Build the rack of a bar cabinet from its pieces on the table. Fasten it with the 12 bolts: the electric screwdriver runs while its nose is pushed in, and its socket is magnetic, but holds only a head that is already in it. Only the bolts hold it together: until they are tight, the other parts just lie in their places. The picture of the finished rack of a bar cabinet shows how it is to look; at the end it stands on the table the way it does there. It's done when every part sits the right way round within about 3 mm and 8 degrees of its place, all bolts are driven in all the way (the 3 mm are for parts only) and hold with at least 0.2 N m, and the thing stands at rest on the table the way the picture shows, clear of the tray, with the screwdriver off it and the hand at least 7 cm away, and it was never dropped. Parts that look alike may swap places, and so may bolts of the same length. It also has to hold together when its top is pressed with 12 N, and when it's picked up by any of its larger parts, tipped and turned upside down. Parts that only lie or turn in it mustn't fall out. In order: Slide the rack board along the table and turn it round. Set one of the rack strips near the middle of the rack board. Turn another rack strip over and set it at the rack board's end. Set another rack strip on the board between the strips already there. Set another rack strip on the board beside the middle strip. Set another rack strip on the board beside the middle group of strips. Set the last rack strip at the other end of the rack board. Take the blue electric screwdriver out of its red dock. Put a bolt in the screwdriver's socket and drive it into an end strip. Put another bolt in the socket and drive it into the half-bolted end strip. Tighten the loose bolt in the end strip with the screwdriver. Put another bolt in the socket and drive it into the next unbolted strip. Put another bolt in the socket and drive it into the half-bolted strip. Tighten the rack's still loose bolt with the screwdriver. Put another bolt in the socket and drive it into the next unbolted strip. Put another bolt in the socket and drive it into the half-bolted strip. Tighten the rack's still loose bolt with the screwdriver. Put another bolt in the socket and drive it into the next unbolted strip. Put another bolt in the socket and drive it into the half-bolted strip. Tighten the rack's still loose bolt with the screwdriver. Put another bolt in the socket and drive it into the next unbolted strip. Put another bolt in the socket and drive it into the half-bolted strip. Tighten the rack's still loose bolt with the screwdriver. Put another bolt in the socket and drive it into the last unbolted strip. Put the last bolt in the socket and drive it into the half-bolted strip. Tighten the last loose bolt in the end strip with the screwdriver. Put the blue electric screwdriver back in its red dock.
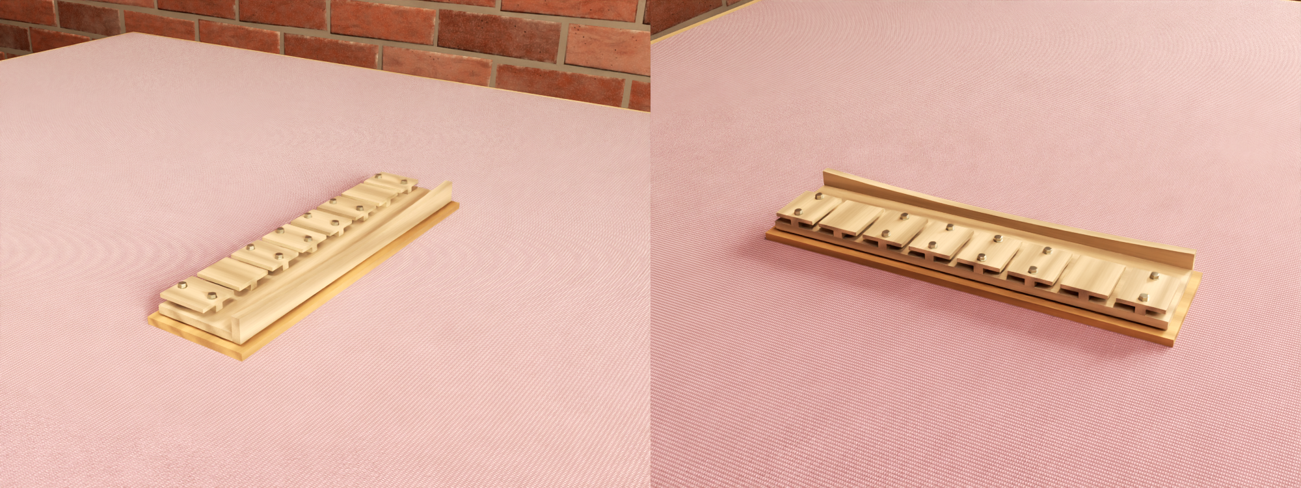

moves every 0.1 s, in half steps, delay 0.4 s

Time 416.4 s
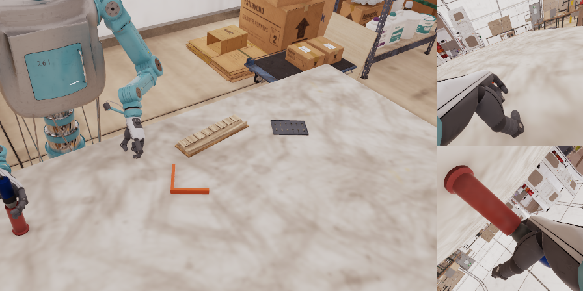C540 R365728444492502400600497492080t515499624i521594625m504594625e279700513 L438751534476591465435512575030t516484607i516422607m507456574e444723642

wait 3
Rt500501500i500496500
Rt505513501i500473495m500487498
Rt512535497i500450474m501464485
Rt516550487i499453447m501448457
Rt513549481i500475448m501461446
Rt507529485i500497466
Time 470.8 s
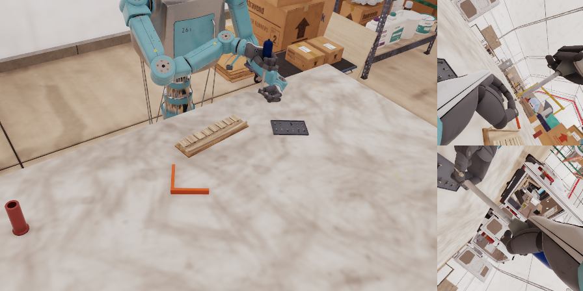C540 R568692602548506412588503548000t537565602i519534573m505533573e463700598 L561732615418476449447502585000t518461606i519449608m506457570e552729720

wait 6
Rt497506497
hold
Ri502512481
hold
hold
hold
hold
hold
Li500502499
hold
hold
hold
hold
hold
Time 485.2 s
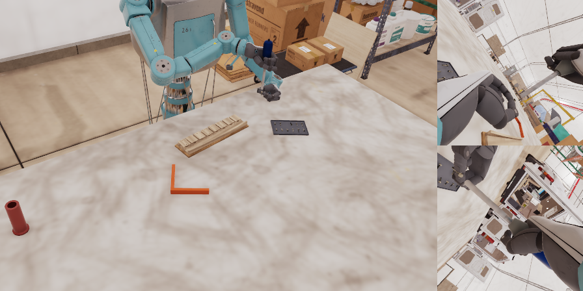C540 R568692602548506412588503548000t537565601i520534573m506533573e463700598 L560731615424476440438502578000t518461607i519449608m506457570e546730723

hold
hold
Rm500510482
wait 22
Rt497505497
hold
R497498498
R491496495
R483492490
R474486485
R465482476
R461480471
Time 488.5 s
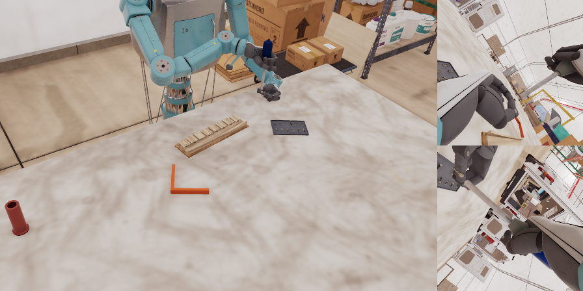C540 R567692602548506412588503548000t537565602i519534573m505533573e463700598 L560731615424476440438502578000t518461607i519449608m506457570e546730723

R461482471
R464482473
R471486477
R481490485e480488487
R489494491
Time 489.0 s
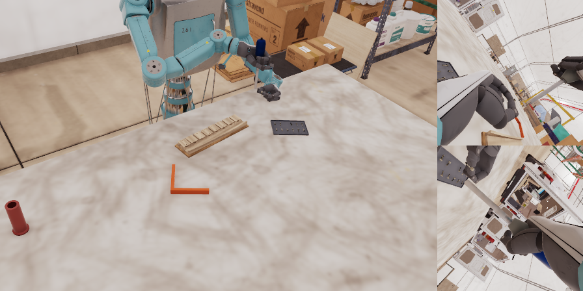C540 R559688597548506412588503548000t537565602i519534573m505533572e456699593 L560731615424476440438502578000t518461607i519449608m506457570e546730723

hold
hold
hold
hold
hold
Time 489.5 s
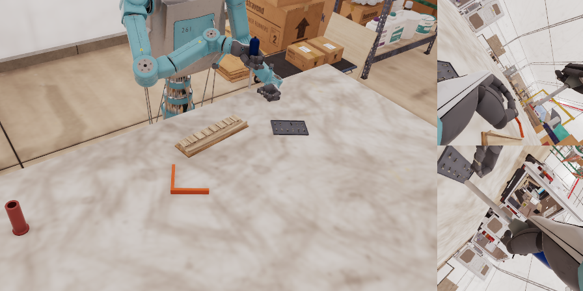C540 R553685592548506412588503548000t537565602i519534573m505533572e449696589 L560731615424476440438502578000t518461607i519449608m506457570e546730723

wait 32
L501500503502502497500
L503500504503506490500
L505502507508512477500
L508504511515520465500
L508510514520526452500e589466517
L508516514523526442500
L507522516525522434500
L506526515525518429500
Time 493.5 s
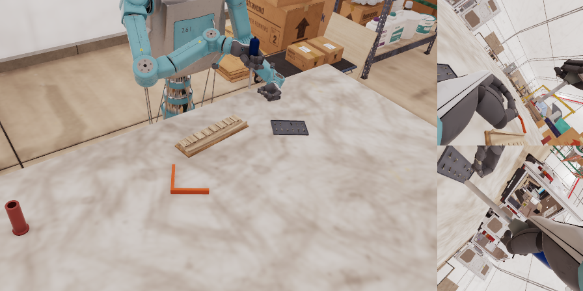C540 R553686592548506412588503548000t537565602i519534573m505533572e449696589 L561732616419484443442504581000t518461607i519449608m506457570e550729724

L501530514526512428500
L498534512527506426500
L497536514528500429500
L497536514528494433500
L498538512529486436500
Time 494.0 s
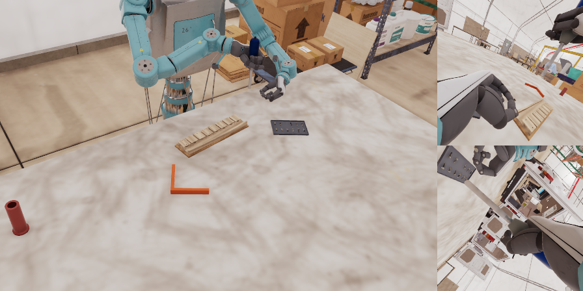C540 R553685592548506412588503548000t537565602i519534573m505533572e449696589 L562739620416541463464510593000t518461607i519449608m506457570e572718728

Rt498505497 L497540510533476441500
L500542509533468445500
L501540507531464453500
L500538504525468463500
L499534502516476475500
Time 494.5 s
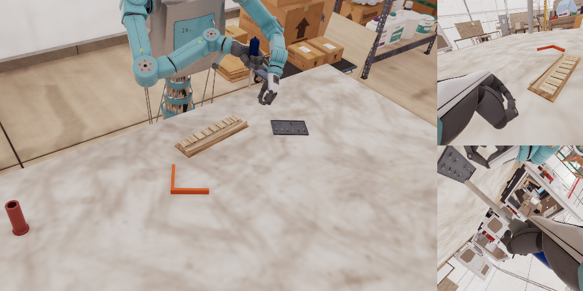C540 R553686592548506412588503548000t537565602i519534573m505533572e449696589 L563751625459589481468505595000t518461607i519449608m506457570e580712729

L499530502510484485500
L499524502
L502516501501498498500
L500510500
hold
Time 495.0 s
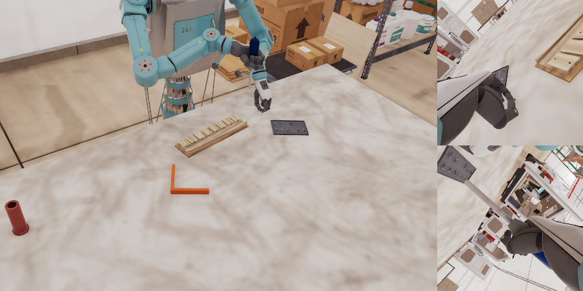C540 R553686592548506412588503548000t537565602i519534573m505533572e449696589 L564761627498600498444500583000t518461606i519449608m506457570e569721719

hold
L499504502
hold
Rt497505497
hold
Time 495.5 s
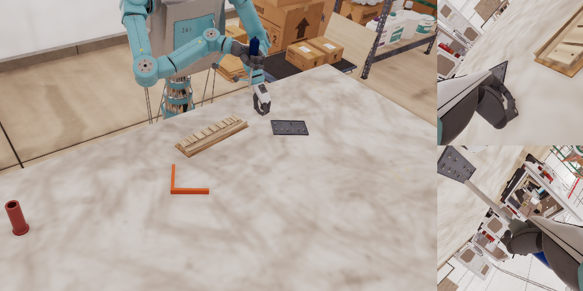C540 R553685592548506412588503548000t537565602i519534573m505533572e449696589 L564765627500600500441500581000t518461606i519449608m506457570e567722718

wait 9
Rm501510482
hold
hold
hold
hold
hold
hold
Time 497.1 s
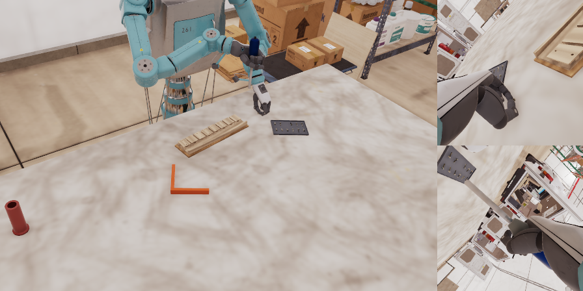C540 R553686592548506412588503548000t537565601i519534573m506533572e449696589 L564765627500600500442500581000t518461606i519449608m506457570e567722719

Rm500510482
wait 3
Li500501500
Lt499500500i500501500
Lt500501500i500499500
Lt500502500i500498500
Lt500503500i499497500
Lt500504500i499496500
hold
Lt501500500
Lt500499500
hold
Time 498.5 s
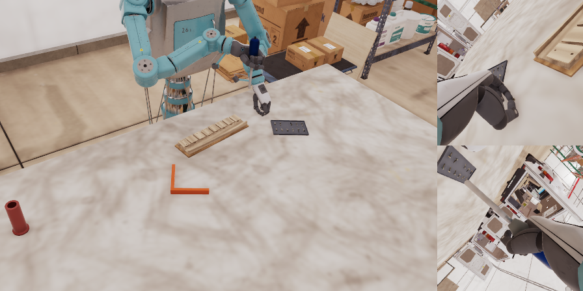C540 R553686592548506412588503548000t537565601i519534573m506533572e449696589 L564765627500600500442500581000t518463606i519447608m506457570e567722719

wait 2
L500498500
Rt497506497 L500494500
L500486500i500498500m500500501
L501474503m500500502
L504464505m500500502
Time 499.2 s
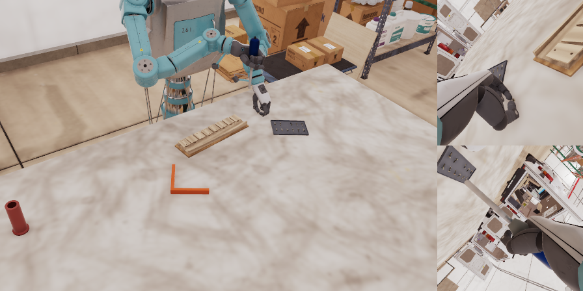C540 R553686592548506412588503548000t537565601i519534573m506533572e449696589 L564765627500600500442500581000t518464606i519444607m506457570e566722719

L507460508m500500502
Rm500510482 L508462511m500500502
L507470513
L505482512
L505492507m500500501
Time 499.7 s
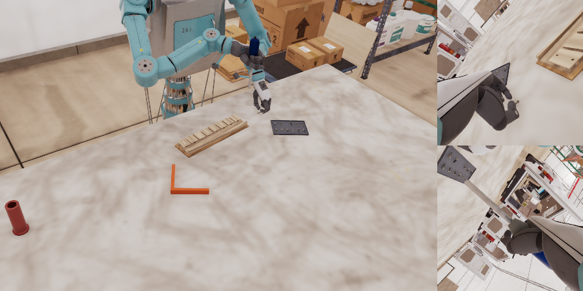C540 R553686592548506412588503548000t537565602i519534573m506533572e449696589 L565760628500600500442500581000t518464606i519442607m506457572e568722718

L503500504
hold
hold
hold
hold
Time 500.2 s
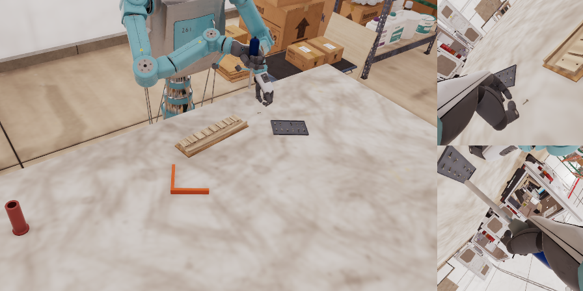C540 R553686592548506412588503548000t537565602i519534573m505533572e449696589 L566753630500600500442500581000t518464606i519442607m506457574e570720720

hold
hold
Rt497505497
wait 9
L498506499
L497514496
L497524494
L495530493
L495534493
L495532493
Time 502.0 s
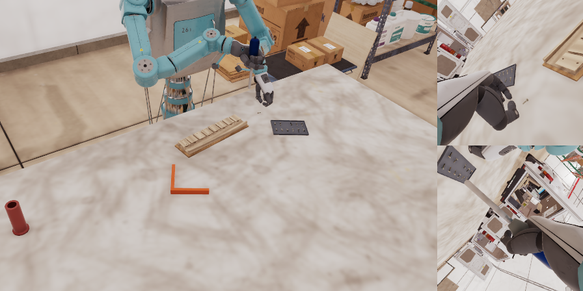C540 R553686592548506412588503548000t537565602i519534573m505533572e449696589 L566755630500600500442500581000t518464606i519442607m507457574e570720720

L497526494500502500500e498500499
L499518497
L500512500
L499508502
L497506501
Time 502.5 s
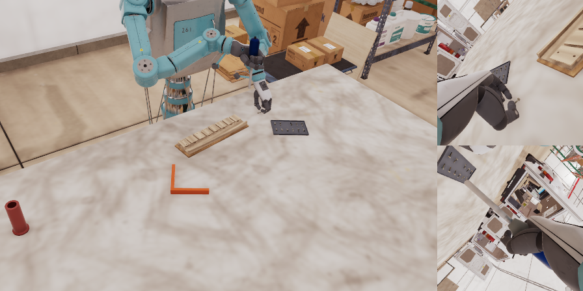C540 R553686592548506412588503548000t537565602i519534573m505533572e449696589 L565762628500600500442500581000t518464606i519442607m507457574e567722720

hold
hold
L500502500
hold
Li499500501
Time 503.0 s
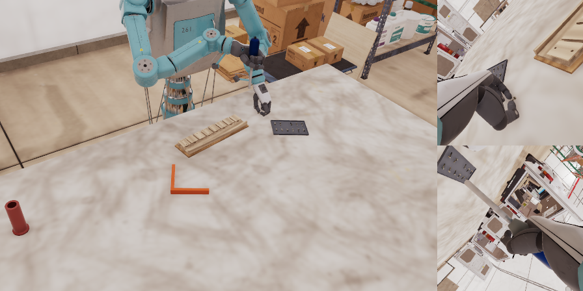C540 R553686592548506412588503548000t537565602i519534573m505533572e449696589 L565765628500600500442500582000t518464606i519442607m507457574e567722720

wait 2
Lt500498500i500502501
Lt500496500i500504500
Li500505500
Lt500496500i501505500
Lt500497500i500504500
Lt500501500i500501500
Rt498505497 Lt500499498i500502498m500500499
Li501503498m500500497
Lt501497498
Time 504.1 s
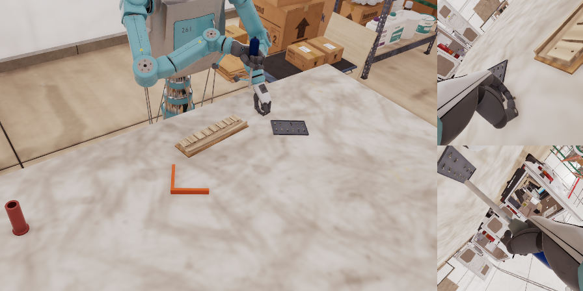C540 R553686592548506412588503548000t537565602i519534573m505533572e449696589 L565765628500600500442500582000t518460606i519446608m507457574e567722720

L499502502m500500497
Lm500500497
Lm500500497
Lt500498499m500500497
Lm500500497
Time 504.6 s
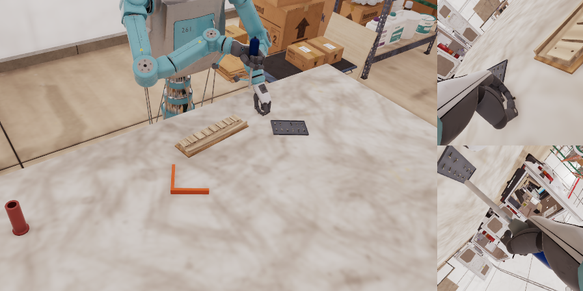C540 R553686592548506412588503548000t537565602i519534573m505533572e449696589 L565765628500600500442500582000t518460606i519447607m507457572e567722720

L499500502t500499500m500499498
L500498500i500502500
Rt497505497 L500492500m500500501
L501484498
L500482500m500500502
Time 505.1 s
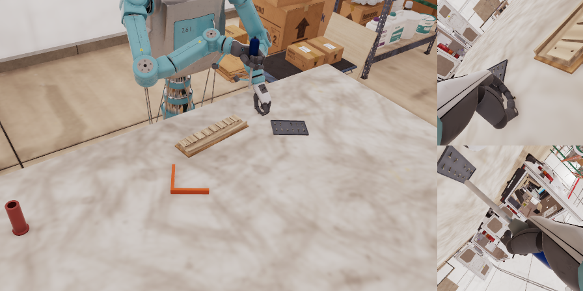C540 R553686592548506412588503548000t537565602i519534573m505533572e449696589 L565765628500600500442500582000t518460606i519447607m507457567e567722720

L500484500i500501499
hold
Lm500500501
L500498500
Lm500500501
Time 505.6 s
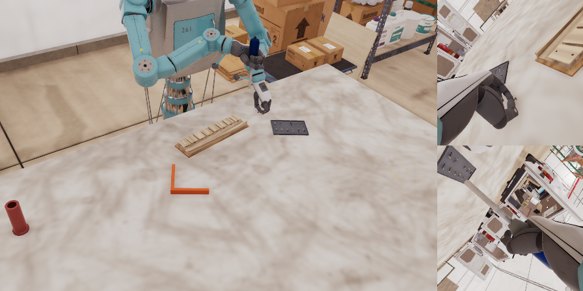C540 R553686592548506412588503548000t537565601i519534573m505533572e449696589 L565763628500600501442500582000t518460606i519447608m507456568e567722719

hold
hold
hold
hold
Lm500500501
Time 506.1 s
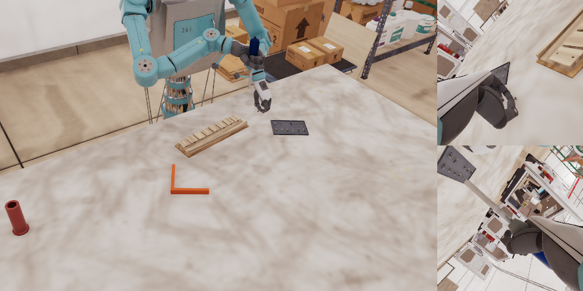C540 R553686592548506412588503548000t537565601i519534573m505533572e449696589 L565761628500600500442500582000t518460606i519447608m507456569e568721719

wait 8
R499498502 L501496498501502507500
R501494503 L502490497503504515500
R503490506 L505480496502510529500
R504486509 L504470493502514542500
R505484516 L504462493499518555500
R505484519 L506456494495518563500
R507486520500504500500i503512480 L506454494486514566500
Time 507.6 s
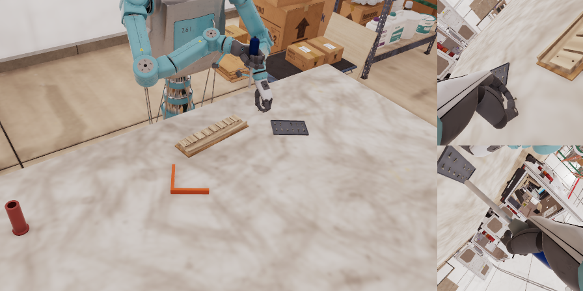C540 R553685593548506412588503548000t537565601i519534573m505533572e449696589 L565760628492600502444494583000t518460606i519447608m507456570e569721719

R508488523 L506454494479510566500
R507490524502506501500 L504458493473506565500
R508492523503506499500 L505462491469500565500
R511496522503506499500 L502462492465492563500
R511498522502508501500 L501464494463484559500
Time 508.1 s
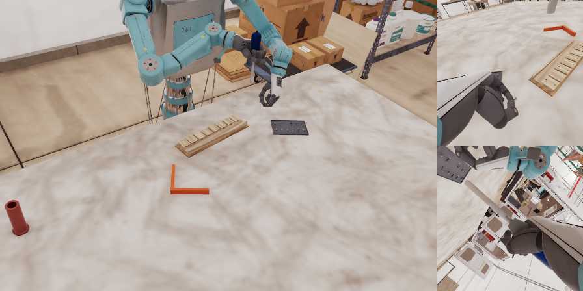C540 R555681597546505412588503547000t537565601i520534573m505533572e453695590 L564749626444583500466476591000t518460606i519447608m507456570e577715719

R510496524500508500500 L497468494461478554500
R509494525500506500500 L493476492460472551500
R509494525502506501500 L491484488461466549500
R508494523502506501500i502512481 L488492484465462547500
R508494523502506501500 L487498482469464540500
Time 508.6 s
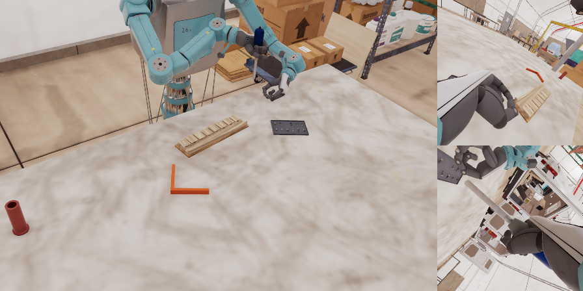C540 R557680603541506409591503541000t537565602i520534573m505533572e461696594 L564737623410537476471489595000t518460606i519447608m507456570e571719722

R507494520502506501500t497506497 L487504482474466534500e421522490
R506496515 L490506485482474524500
R504498509500502500500 L493504492490484515500e468506496
L496502495496492507500
hold
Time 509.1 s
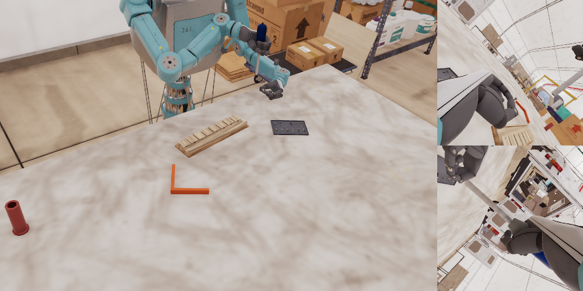C540 R559679609536506407593503536000t537565602i519534573m505533572e469697600 L562731618418488445444502583000t518460606i519447608m507456570e548730722

L498500499
hold
hold
hold
hold
hold
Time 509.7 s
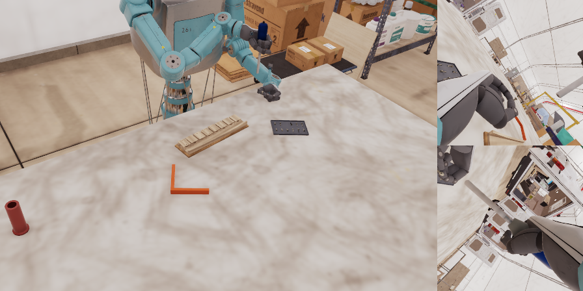C540 R560679610535505406594503535000t537565602i519534573m505533572e472697602 L561732616426476437435501576000t518460606i519447608m507456570e540731721

hold
Ri503512481
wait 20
Rm501510482
Ri502512481
hold
hold
hold
Rm500510482
hold
hold
Rt498505497
hold
hold
hold
hold
hold
hold
hold
hold
hold
Rt497505497
hold
R501502498503502499500 L500500500498498499500
R502506497503504499500 L500498500497496501500e502500505
R505512491502508501500i503512482 L500498500499492502500
R510518487502514501500 L499500502500488500500e492500514
R512526482502518501500e514494508 L499500502500484500500
R514532478500518500500e517484503 L499500502500482500500e483502518
R513530477500518500500e517480498 L497500501500482500500
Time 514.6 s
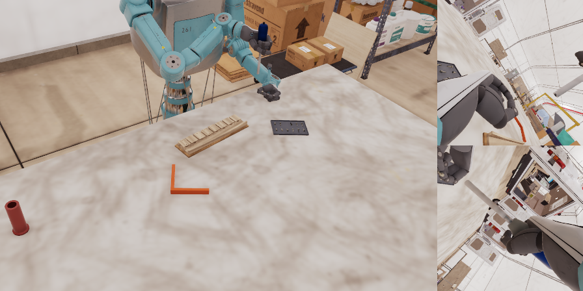C540 R560680610533506406594502533000t537565602i519534573m506533572e472697602 L561732615427475436434502575000t518460606i519447608m507456570e540731721

R511528481502516501500e517478498 L497498501500484500500
R506522485502512501500e513480498 L497498501500488500500
R503518490503506499500e506486497 L500500500500490500500
R502514497503502499500e505490496
R500512500e503490495
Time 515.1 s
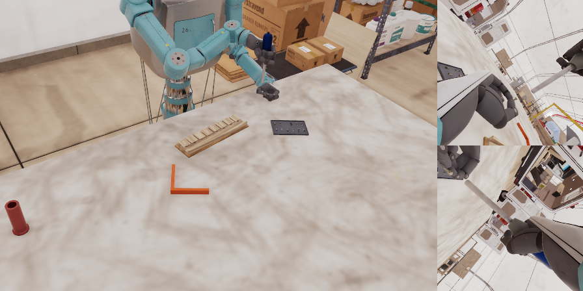C540 R563687604517505402598503518000t537565602i520534573m506533572e475695604 L561732615438476426423502564000t518460606i519447608m507456570e536732725

R500508500 L500500500
R500504500
R499504502
R499500502
hold
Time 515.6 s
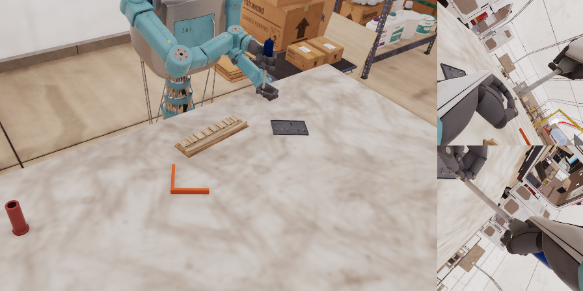C540 R564692602513505401599502513000t537565602i520534573m506533572e478692603 L561732615442476422420502560000t518460606i519447608m507456570e531732725

hold
hold
hold
hold
hold
Rm500510483
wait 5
Ri502512481
hold
hold
hold
Rt497505498
hold
hold
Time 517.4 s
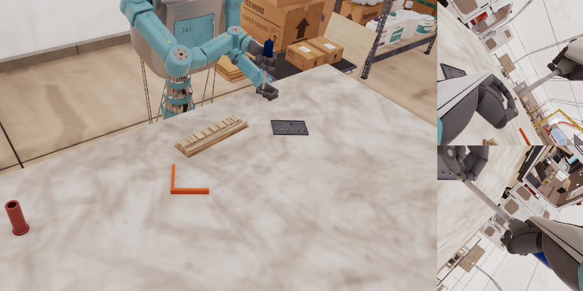C540 R563692603513505401599502513000t537565602i519534573m505533572e477692603 L561732615442476422420502560000t518460606i519447608m507456570e531732725

hold
hold
hold
hold
hold
Rt497505496
hold
hold
hold
hold
hold
hold
hold
Rt498505498
hold
hold
hold
Ri503512482
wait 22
Ri502512481
hold
Rt497506496
hold
L501496503
L502494505500498500500
L502492505
Rt497505497 L503492504
L502494501
L500496500
hold
L499498502
Rt497505498
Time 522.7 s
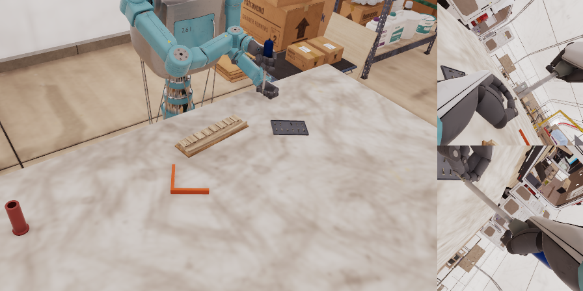C540 R563692603513505401599502513000t537566601i519534573m505533572e477692603 L562730616443476422419502559000t518460606i519447608m507456570e531732727

L500498500
hold
L498496499
hold
L499498502
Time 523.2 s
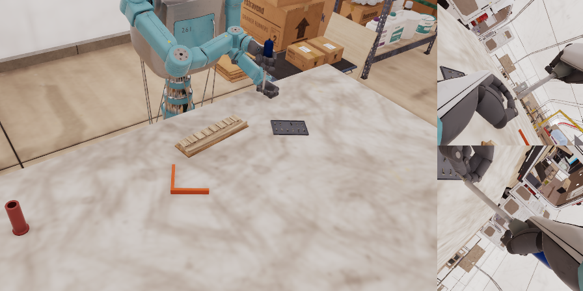C540 R563692603513505401599502513000t536565602i519534573m505533572e477692603 L562730616442476422419502559000t518460606i519447608m507456570e532732727

hold
hold
hold
hold
L500504500
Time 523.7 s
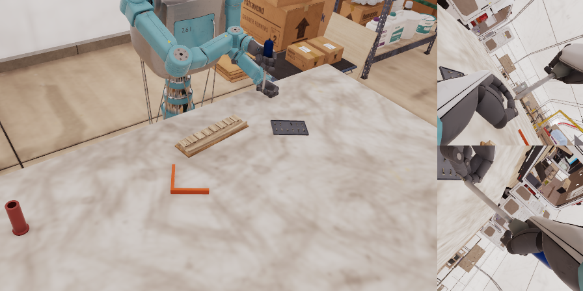C540 R563692603513505401599502513000t536565602i519534573m505533572e477692603 L561729616442476422419502559000t518460606i519447608m507456570e532732727

Ri503512482 L500510500
L500512500
L500510500
Rt497506496 L500508500
L500506500
L500504500
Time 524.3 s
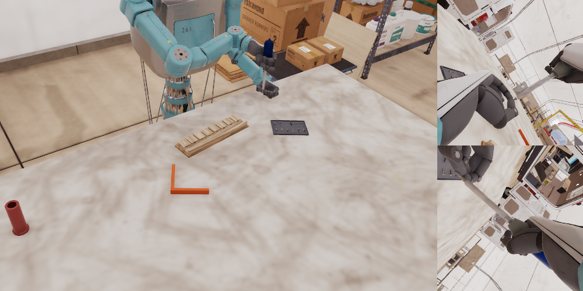C540 R563692603513505401599502513000t536565602i519534573m505533572e477692603 L561730616443476422419502559000t518460606i519447608m507456570e531732727

L500504500
hold
Rt498505497
hold
hold
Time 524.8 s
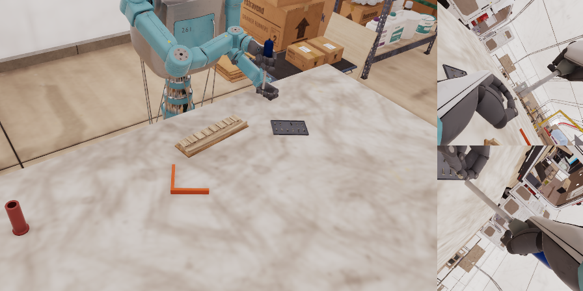C540 R563692603513505401599502513000t536565602i519534573m505533572e477692603 L561732616443476422419502559000t518460606i519447608m507456570e531732726

hold
hold
hold
hold
hold
hold
hold
hold
hold
hold
Rt497505498
hold
hold
hold
hold
Ri502512481
hold
hold
hold
hold
Rt497505496
hold
hold
hold
hold
hold
Rt497505498
hold
hold
Rt497505498
hold
hold
hold
hold
hold
hold
Ri503512482
hold
Rt498505496
hold
hold
hold
hold
hold
hold
hold
Rt497504498
hold
hold
hold
hold
hold
hold
hold
hold
hold
hold
Rt497505498
hold
hold
hold
hold
hold
hold
hold
Ri502512481
hold
hold
hold
hold
hold
hold
hold
hold
hold
hold
Rm501510483
hold
hold
hold
hold
Rm500510483
hold
hold
hold
hold
hold
hold
hold
hold
hold
Ri503512482
hold
Rt498505497
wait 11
Rm500510483
hold
hold
Rt497505497 L500498500500498500500
L500494500500496500500
L499492502500496500500
L499492502
L500492500500498500500
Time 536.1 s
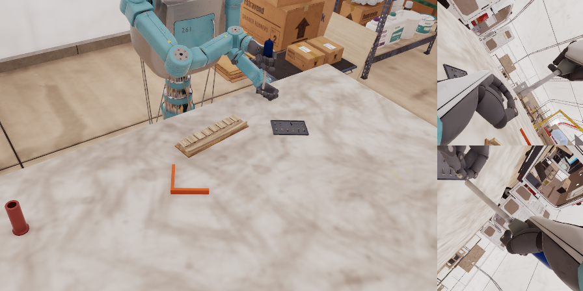C540 R563692603513505401599502513000t537565602i520534573m506533572e477692603 L561732616443476422419502559000t518460606i519447608m507456570e531732726

Ri502512481 L500494500
L500496500
L500496500
L500496500
L500496500
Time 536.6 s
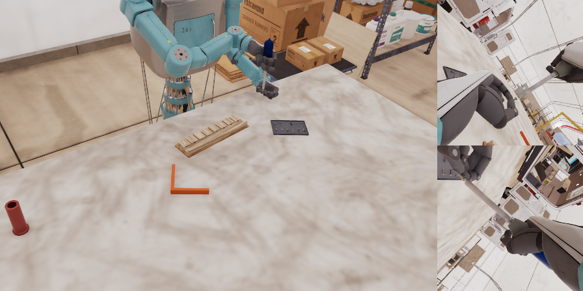C540 R563692603513505401599502513000t537565601i520534573m506533572e477692603 L562730616445476420418502557000t518460606i519447608m507456570e529732727

L500496500
hold
L500498500
L500498500
hold
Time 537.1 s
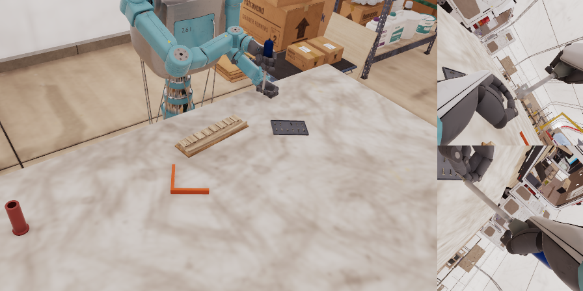C540 R563692603513505401599502513000t537565602i519534573m505533572e477692603 L562729616445476420417502556000t518460606i519447608m507456570e530732727

L500498500
hold
Ri502512482 L500502500
Rt497505498 L500504500
L500508500
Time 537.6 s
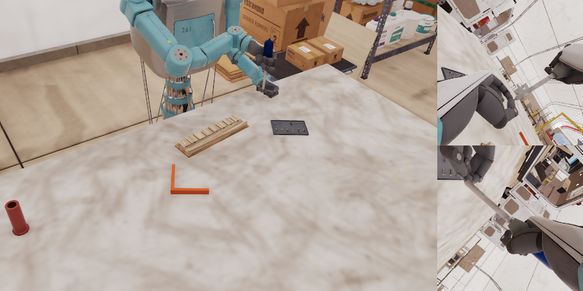C540 R563692603513505401599502513000t537565602i519534573m505533572e477692603 L562729616445476420418502557000t518460606i519447608m507456570e530732727

L499512502
L500514500
L500510500
Rt497505497 L500508500
L500506500
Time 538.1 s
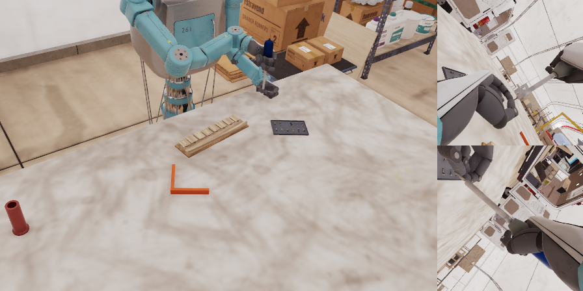C540 R563692603513506401599502513000t537565602i519534573m505533572e477692603 L562730616445476420418502556000t518460606i519447608m507456570e530732727

hold
hold
Rt497505497
hold
Ri503512482
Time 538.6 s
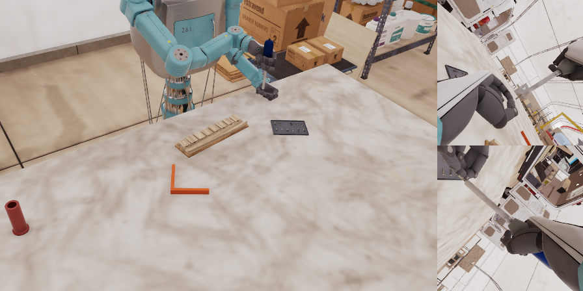C540 R563692603513505401599502513000t536565602i519534573m505533572e477692603 L562732616445476420418502557000t518460606i519448607m507456570e529732725

hold
Rt497505497
hold
hold
hold
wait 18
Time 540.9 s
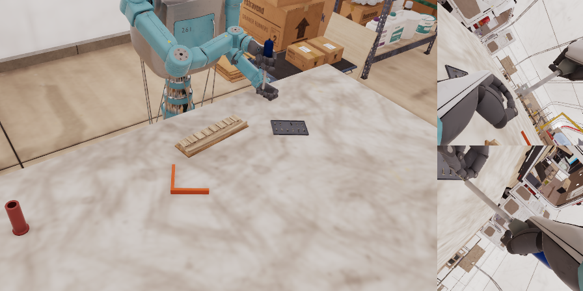C540 R563692603513505401599502513000t536565602i519534573m505533572e477692603 L562732616445476420418502556000t518460606i519448607m507456570e529732725

R498498499 L501500503t500497499i500503499
R497498498 L506502506t501492496i502507496m500500499
R491498495 L512506511500502500500t502487492i503512492m500500497
R483498490 L518508517500504500500t502485490i502513491e524500511
R468506487502496501500 L525510521500510500500t502486491m500500497
R452518487502492501500i503512481e450508466 L534512526500518500500i502513491m500500497
R438532488502490501500 L537512528500522500500m500500497
R431542489500488500500 L536508527500526500500t503485491m500500497
